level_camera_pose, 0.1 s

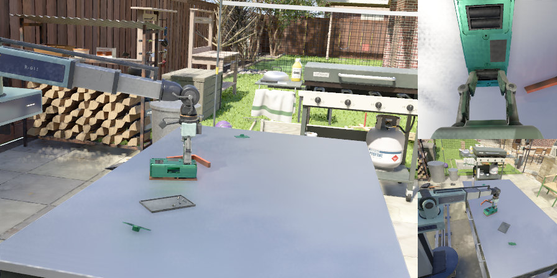R -54 481 1755, 0 100 0, -11 0 99, 43. Base. Camera 555, 1 23 97, 100 -5 0
R487620689500600500489500599043 B500500500

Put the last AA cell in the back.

R487621689500600500489500599038
